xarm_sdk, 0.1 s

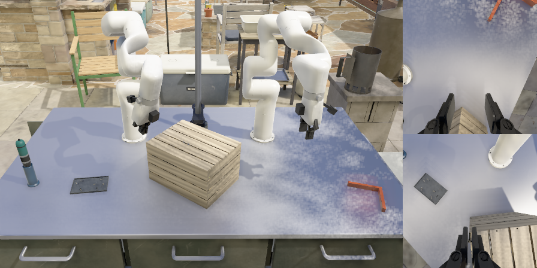R 389 -217 254, -22 -23 -95, -72 69 0, 6. L 401 431 249, 0 0 -100, 98 17 0, 50. Camera 1581 5 976, -85 1 -53, 1 100 0
right.set_servo_cartesian([389.2, -216.6, 254.4, -180.0, -18.4, -133.8])
right.set_gripper_position(58)
left.set_servo_cartesian([401.2, 430.7, 249.0, 180.0, 0.1, 100.0])
left.set_gripper_position(481)

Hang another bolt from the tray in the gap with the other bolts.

right.set_servo_cartesian([385.4, -165.6, 264.4, -179.9, -17.6, -131.8])
right.set_gripper_position(0)
